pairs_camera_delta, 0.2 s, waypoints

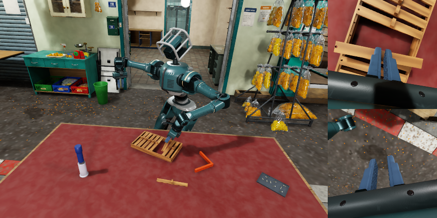R -359 -192 1610, -3 88 47, -83 23 -50, 20. L 22 204 1268, -43 68 59, 34 -48 81, 7. Base. Camera 1625, 3 -88 -47

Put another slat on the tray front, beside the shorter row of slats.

R: position x=+0 y=+0 z=+0 | L: position x=-13 y=+4 z=+21 rotation rx=-0.9 ry=+4.0 rz=+6.3 grip=-7 | base forward=+0 left=+0 turn_left=+0.0
